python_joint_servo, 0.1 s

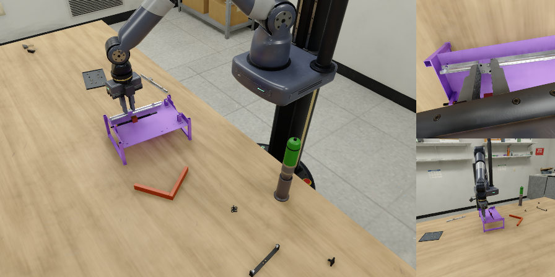R joints 19 62 71 1 48 70, 567 -172 112, 0 1 -100, -100 -1 0, 18. Torso joints 590. Base. Camera 930 760 842, -45 -59 -67, -80 61 1
arm.servo_j([0.331, 1.076, 1.231, 0.010, 0.834, 1.224])
arm.gripper.move(0.018)
torso.move(0.590)
base.move(0.000, 0.000, 0.000)

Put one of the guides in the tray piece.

arm.servo_j([0.326, 1.087, 1.226, 0.006, 0.821, 1.223])
arm.gripper.move(0.000)
